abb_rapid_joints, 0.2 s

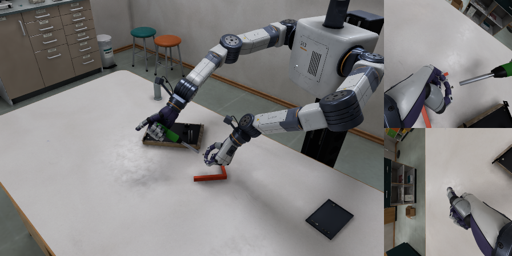R joints 88 -4 -109 33 80 -31 155, 849 61 219, 62 75 -24, 40 -56 -72, 0, tips 54 100 78, 23 34 62, 5 29 64, -11 31 69, -28 42 75. L joints 92 32 -124 99 32 -44 -172, 643 87 84, 46 -70 -54, -51 -71 49, 0, tips 18 -39 106, 20 -52 108, 6 -45 63, -10 -43 56, -22 -42 51. Torso joints 667. Base. Camera 1034 867 856, -32 -74 -59, -92 39 0
T_ROB_R: MoveAbsJ [88.3,-3.5,-108.9,32.7,80.4,-30.6,155.1], vmax, fine, tool0;
T_ROB_R: g_MoveTo 0.0;
T_ROB_R: Set_thumb [54.1,100.4,77.8];
T_ROB_R: Set_index [22.9,34.1,61.6];
T_ROB_R: Set_middle [5.3,28.7,63.7];
T_ROB_R: Set_ring [-11.0,31.3,69.4];
T_ROB_R: Set_little [-28.1,41.7,74.8];
T_ROB_L: MoveAbsJ [92.2,31.6,-124.5,98.6,31.6,-44.2,-171.7], vmax, fine, tool0;
T_ROB_L: g_MoveTo 0.0;
T_ROB_L: Set_thumb [17.9,-39.3,105.9];
T_ROB_L: Set_index [19.6,-52.0,107.6];
T_ROB_L: Set_middle [6.3,-44.7,62.9];
T_ROB_L: Set_ring [-10.0,-43.3,55.7];
T_ROB_L: Set_little [-21.6,-41.8,50.8];
Set_torso [666.8];
Set_base [0.0,0.0,0.0];

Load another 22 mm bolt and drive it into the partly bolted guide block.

T_ROB_R: MoveAbsJ [88.4,-3.4,-108.8,33.0,80.7,-31.2,154.9], vmax, fine, tool0;
T_ROB_R: Set_index [22.4,35.1,61.2];
T_ROB_R: Set_middle [5.2,32.3,59.1];
T_ROB_R: Set_ring [-10.8,33.1,66.4];
T_ROB_R: Set_little [-28.3,42.5,74.2];
T_ROB_L: MoveAbsJ [92.1,31.6,-124.5,98.6,31.4,-44.3,-171.7], vmax, fine, tool0;
T_ROB_L: Set_thumb [18.7,-43.3,104.7];
T_ROB_L: Set_index [20.4,-47.4,105.4];
T_ROB_L: Set_middle [6.3,-44.6,62.6];
T_ROB_L: Set_ring [-10.1,-43.6,55.5];
T_ROB_L: Set_little [-21.2,-41.8,50.7];
